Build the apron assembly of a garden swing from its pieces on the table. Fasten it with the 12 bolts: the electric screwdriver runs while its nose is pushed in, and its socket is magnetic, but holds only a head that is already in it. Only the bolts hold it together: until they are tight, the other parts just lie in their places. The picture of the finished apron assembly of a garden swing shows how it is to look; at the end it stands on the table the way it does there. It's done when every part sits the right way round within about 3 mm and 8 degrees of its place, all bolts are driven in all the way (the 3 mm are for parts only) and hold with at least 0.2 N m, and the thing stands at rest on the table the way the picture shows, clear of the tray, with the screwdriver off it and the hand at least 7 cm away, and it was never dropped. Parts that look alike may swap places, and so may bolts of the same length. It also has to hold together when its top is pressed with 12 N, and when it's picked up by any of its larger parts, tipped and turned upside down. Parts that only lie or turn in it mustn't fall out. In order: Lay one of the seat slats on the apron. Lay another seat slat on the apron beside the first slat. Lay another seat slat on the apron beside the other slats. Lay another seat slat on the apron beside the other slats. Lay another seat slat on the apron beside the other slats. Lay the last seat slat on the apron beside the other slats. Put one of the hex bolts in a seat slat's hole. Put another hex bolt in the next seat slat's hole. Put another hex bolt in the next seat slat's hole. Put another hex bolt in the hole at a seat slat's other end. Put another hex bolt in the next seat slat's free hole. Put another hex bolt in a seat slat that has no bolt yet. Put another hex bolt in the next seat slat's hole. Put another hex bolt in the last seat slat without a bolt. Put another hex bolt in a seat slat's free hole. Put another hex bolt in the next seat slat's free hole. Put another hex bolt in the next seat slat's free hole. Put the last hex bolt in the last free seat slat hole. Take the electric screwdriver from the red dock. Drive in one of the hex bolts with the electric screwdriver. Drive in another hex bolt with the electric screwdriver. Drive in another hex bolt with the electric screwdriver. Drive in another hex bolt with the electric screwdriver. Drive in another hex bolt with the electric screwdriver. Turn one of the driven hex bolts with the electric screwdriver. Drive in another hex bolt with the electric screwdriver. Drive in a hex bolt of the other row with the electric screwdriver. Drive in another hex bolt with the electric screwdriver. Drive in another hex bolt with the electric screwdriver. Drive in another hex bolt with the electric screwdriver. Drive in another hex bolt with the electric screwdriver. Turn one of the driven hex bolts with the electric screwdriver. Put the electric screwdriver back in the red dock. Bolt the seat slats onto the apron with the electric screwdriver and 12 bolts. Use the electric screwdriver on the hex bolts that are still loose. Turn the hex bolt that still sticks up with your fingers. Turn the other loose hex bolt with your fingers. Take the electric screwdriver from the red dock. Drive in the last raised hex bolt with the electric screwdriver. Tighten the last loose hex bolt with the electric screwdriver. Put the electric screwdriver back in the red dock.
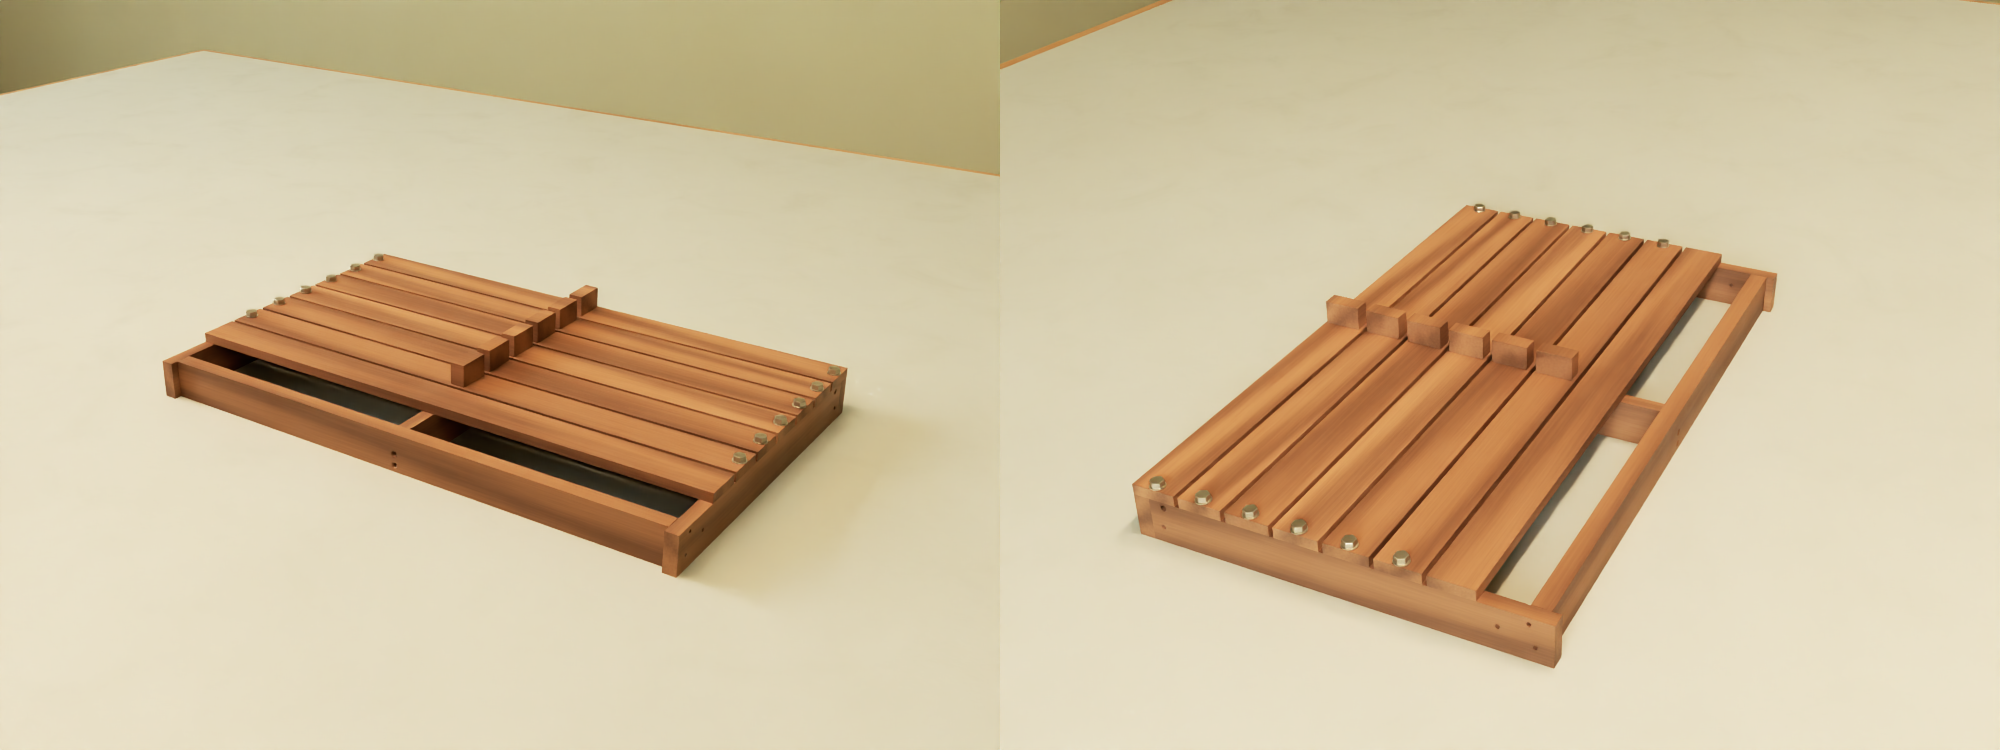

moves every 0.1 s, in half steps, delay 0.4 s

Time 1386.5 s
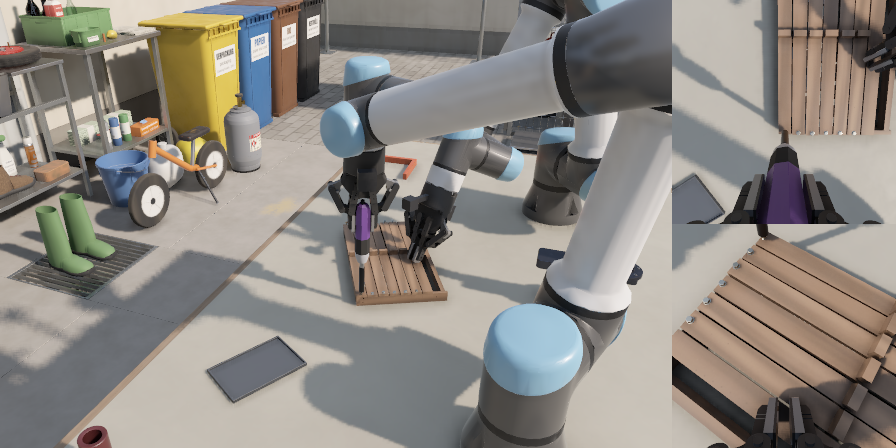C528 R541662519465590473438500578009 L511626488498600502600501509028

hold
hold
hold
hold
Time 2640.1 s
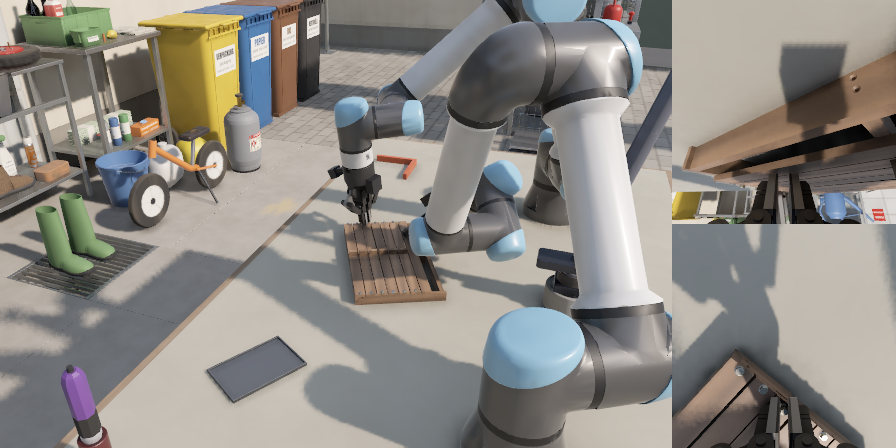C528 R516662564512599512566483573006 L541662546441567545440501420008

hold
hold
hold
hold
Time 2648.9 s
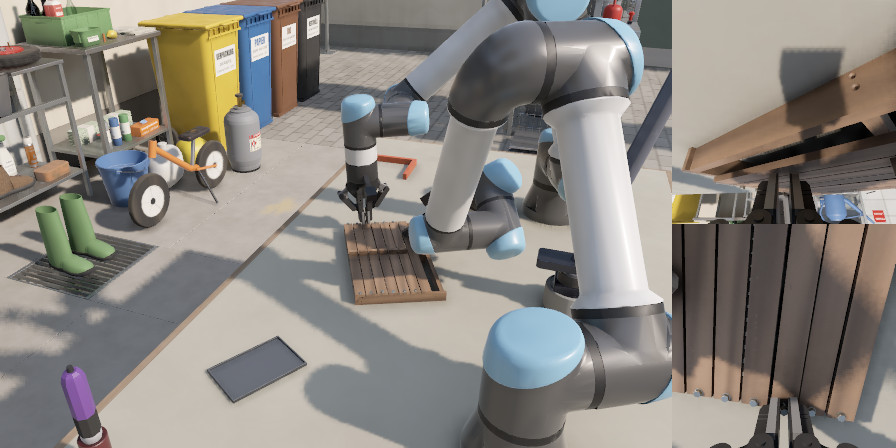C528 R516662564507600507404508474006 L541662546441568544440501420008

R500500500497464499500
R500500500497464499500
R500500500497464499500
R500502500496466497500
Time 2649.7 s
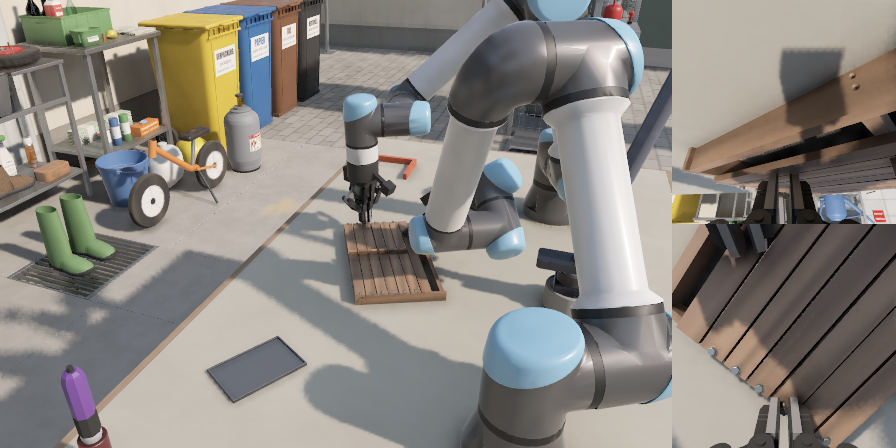C528 R516662564506600505431508428006 L541662546441568544440501420008

hold
hold
hold
hold
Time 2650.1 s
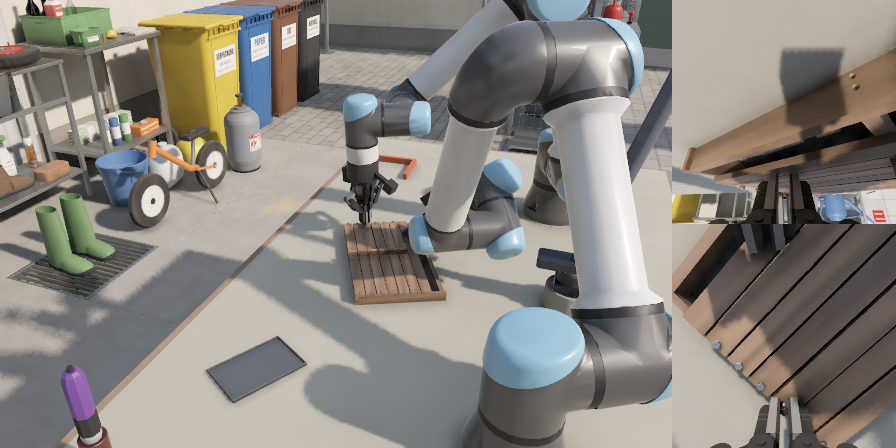C528 R516662564505600505434507425006 L541662546441568544440501420008

hold
hold
hold
hold
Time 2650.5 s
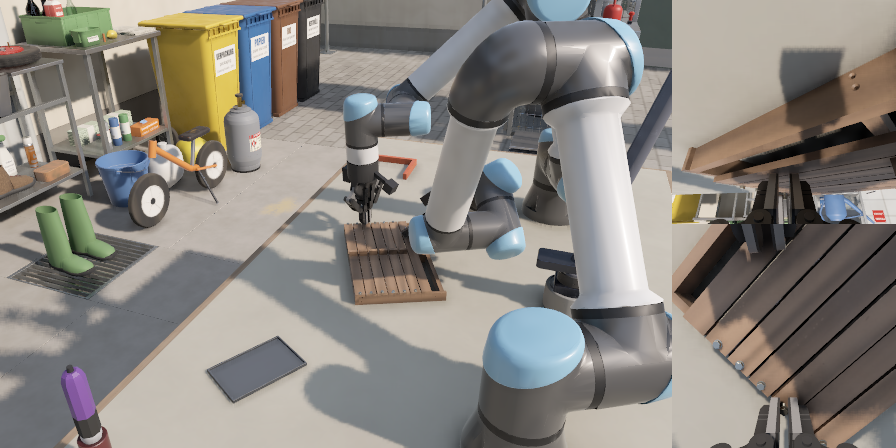C528 R516662564505600505434507425006 L541662546441568544440501420008

hold
R500502500
hold
hold
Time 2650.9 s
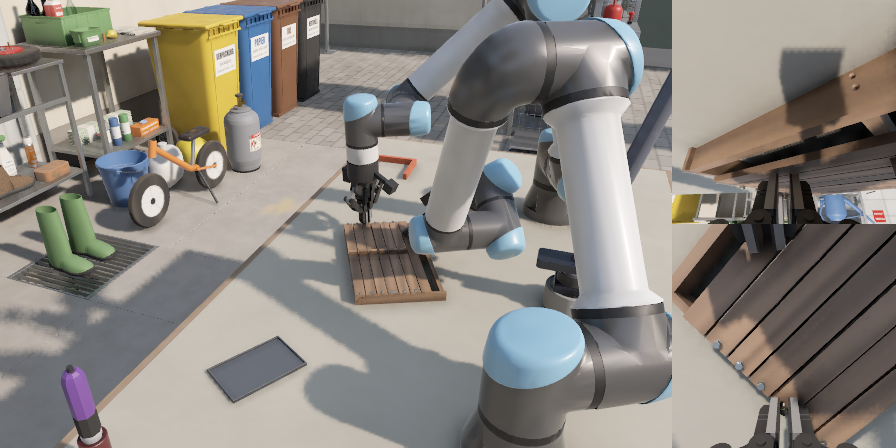C528 R516662564505600505434507425006 L541662546441568544440501420008

hold
hold
hold
hold
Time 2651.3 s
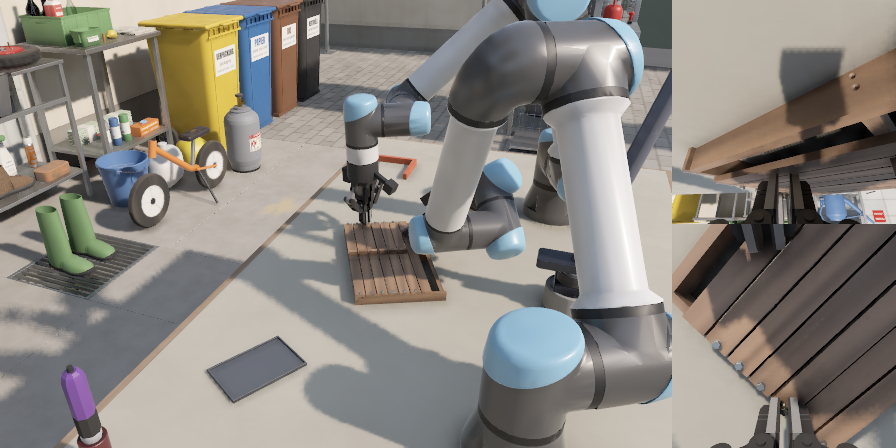C528 R516662564505600505434507425006 L541662546441568544440501420008

hold
hold
hold
hold
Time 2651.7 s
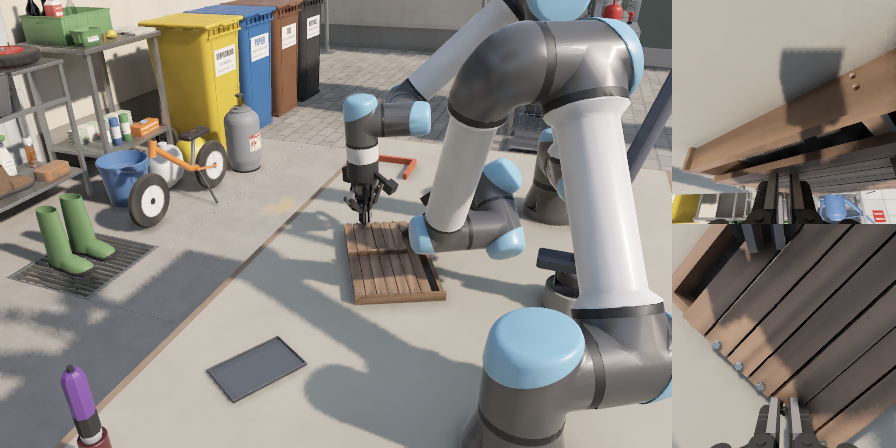C528 R516662564505600505434507425006 L541662546441568544440501420008

hold
hold
hold
hold
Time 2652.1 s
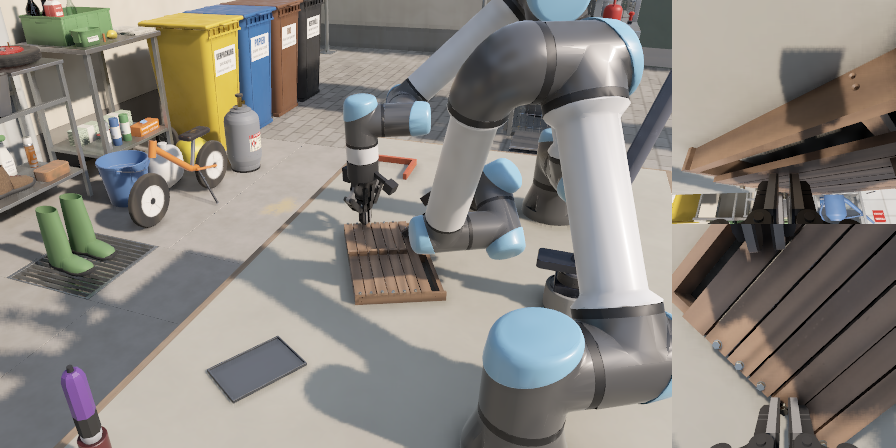C528 R516662564505600505434507425006 L541662546441568544440501420008

hold
hold
hold
hold
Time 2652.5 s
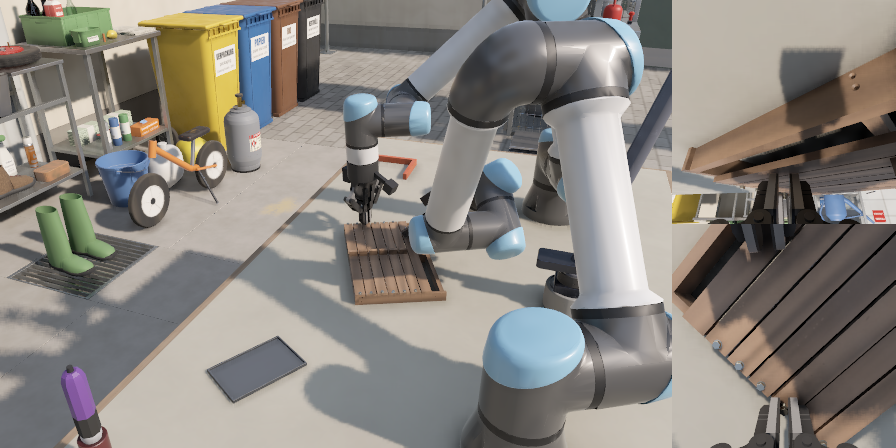C528 R516662564505600505434507425006 L541662546441568544440501420008

hold
hold
hold
hold
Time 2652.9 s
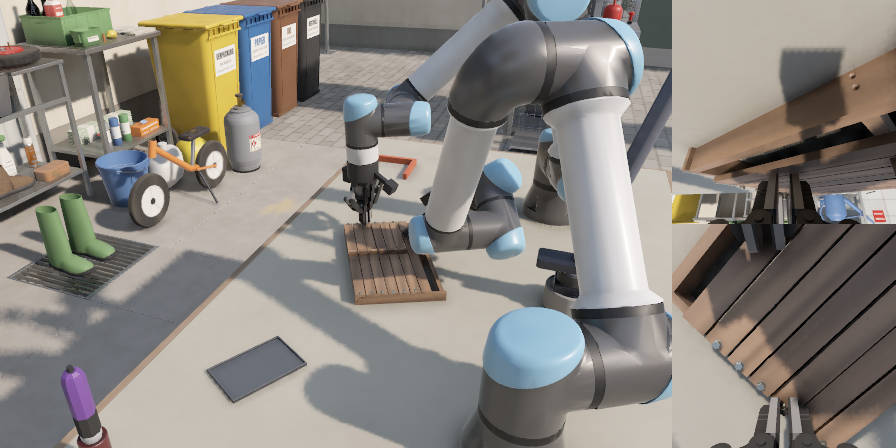C528 R516662564505600505434507425006 L541662546441568544440501420008

R500502500
R500504500
hold
hold
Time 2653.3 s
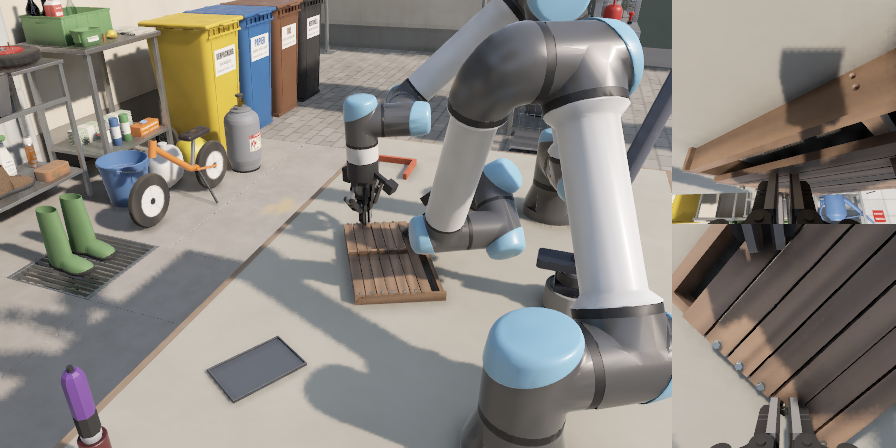C528 R516662564505600505434507425006 L541662546441568544440501420008

hold
hold
hold
hold
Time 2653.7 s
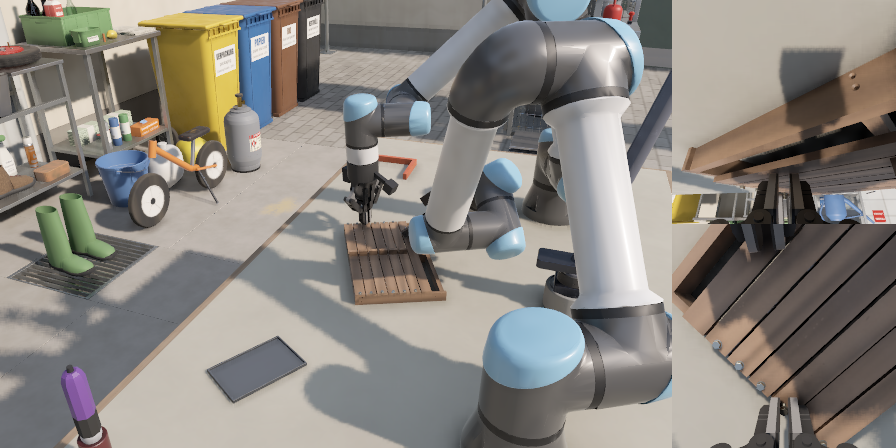C528 R516662564505600505434507425006 L541662546441568544440501420008

hold
hold
hold
hold
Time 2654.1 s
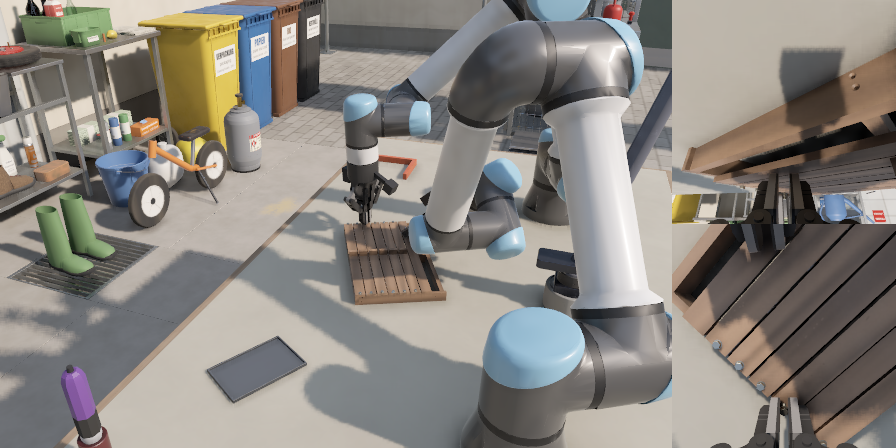C528 R516662564505600505434507425006 L541662546441568544440501420008

hold
hold
hold
hold
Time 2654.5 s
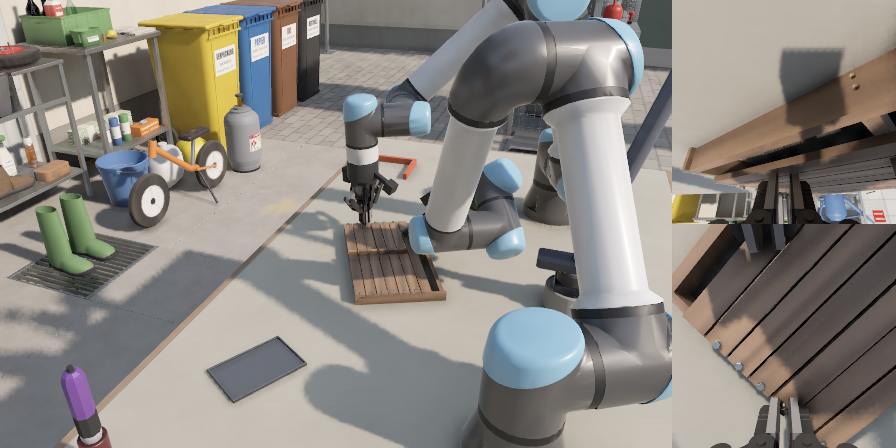C528 R516662564505600505434507425006 L541662546441568544440501420008

hold
hold
hold
hold
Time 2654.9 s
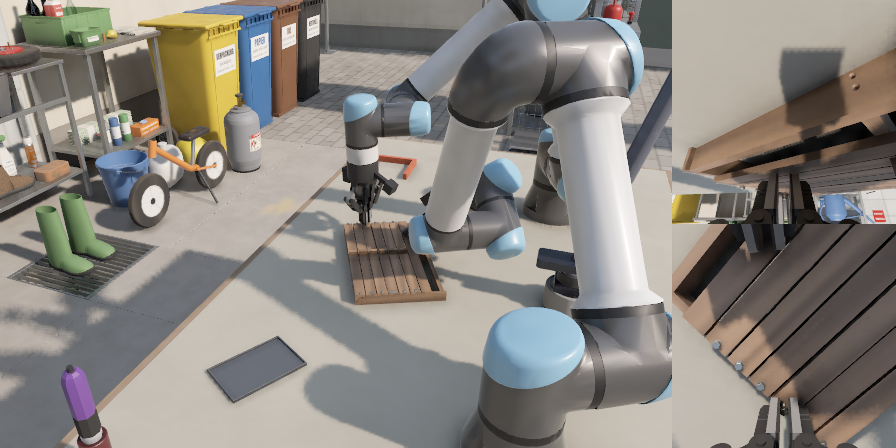C528 R516662564505600505434507425006 L541662546441568544440501420008

hold
hold
hold
hold
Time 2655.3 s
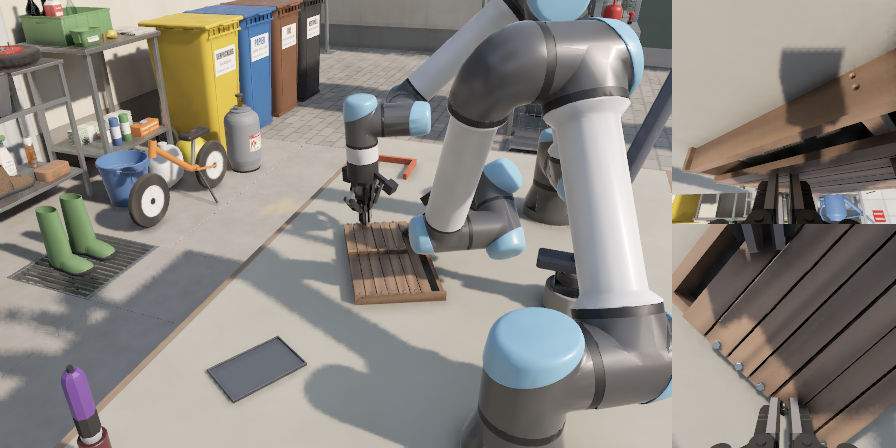C528 R516662564505600505434507425006 L541662546441568544440501420008

hold
hold
hold
hold
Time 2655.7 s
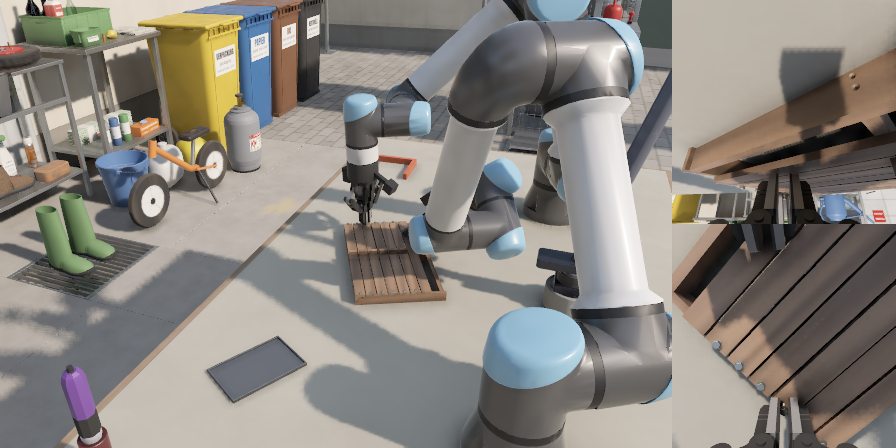C528 R516662564505600505434507425006 L541662546441568544440501420008

hold
hold
hold
hold
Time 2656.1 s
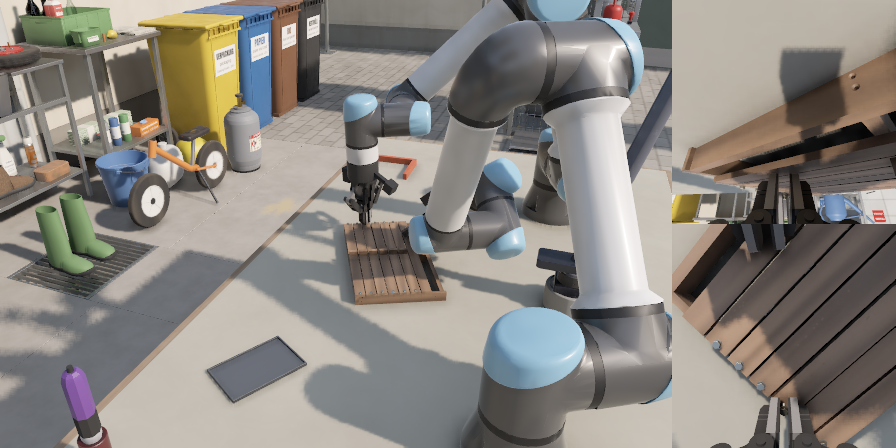C528 R516662564505600505434507425006 L541662546441568544440501420008

hold
hold
hold
hold
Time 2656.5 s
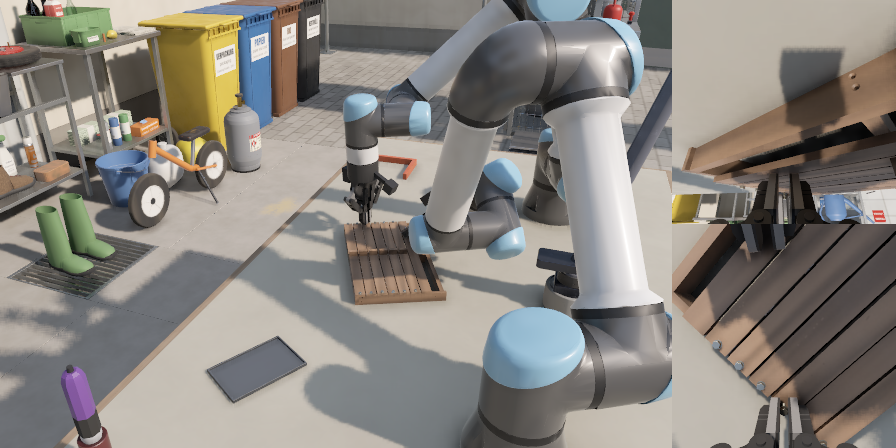C528 R516662564505600505434507425006 L541662546441568544440501420008

hold
hold
hold
hold
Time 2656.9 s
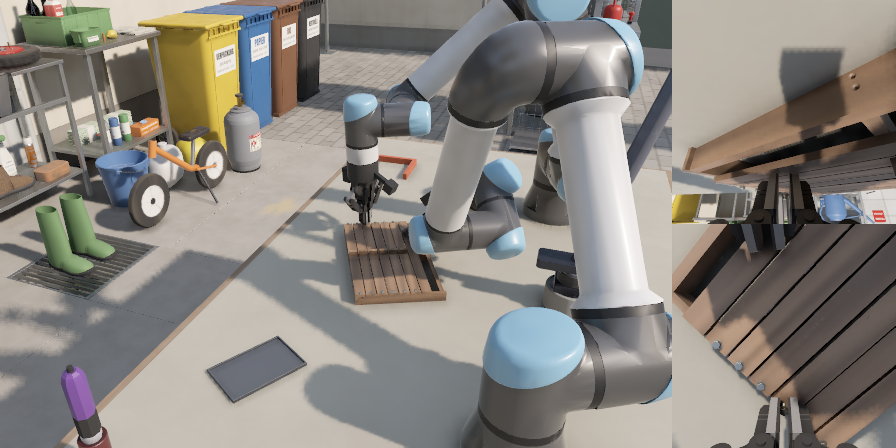C528 R516662564505600505434507425006 L541662546441568544440501420008

hold
hold
hold
hold
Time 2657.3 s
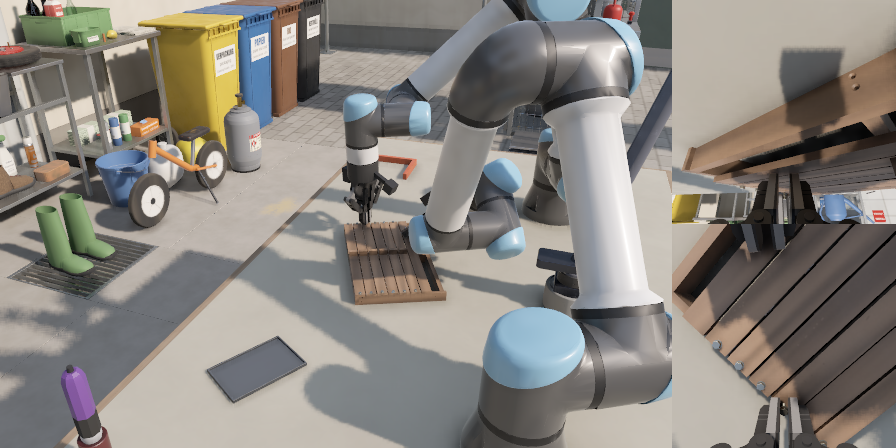C528 R516662564505600505434507425006 L541662546441568544440501420008

hold
hold
hold
hold
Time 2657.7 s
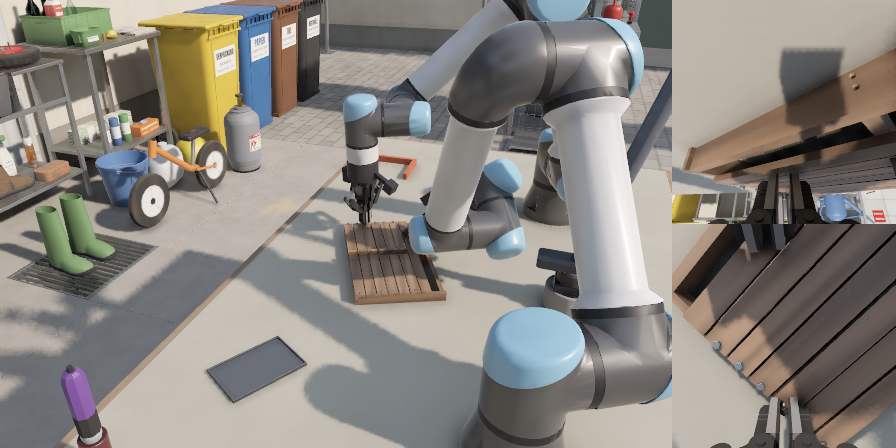C528 R516662564505600505434507425006 L541662546441568544440501420008

hold
hold
hold
hold
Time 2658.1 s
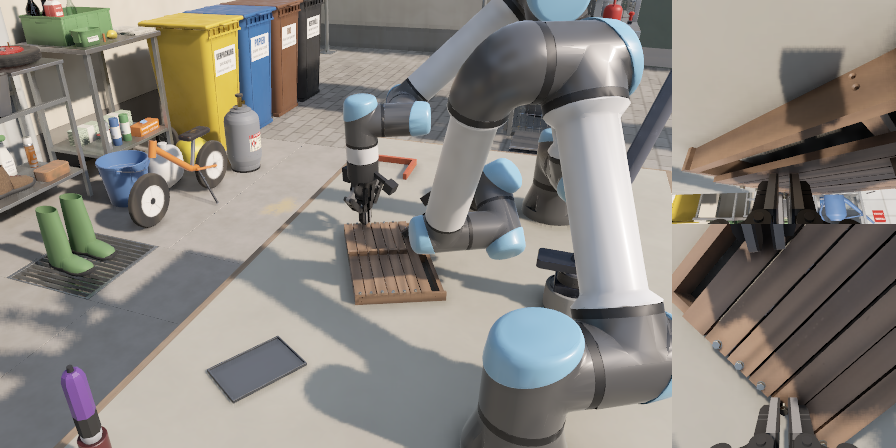C528 R516662564505600505434507425006 L541662546441568544440501420008

hold
hold
hold
hold
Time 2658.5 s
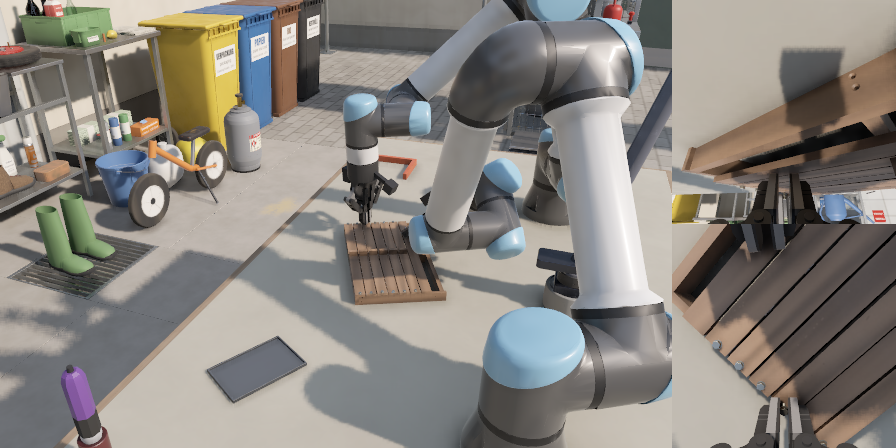C528 R516662564505600505434507425006 L541662546441568544440501420008

hold
hold
hold
hold
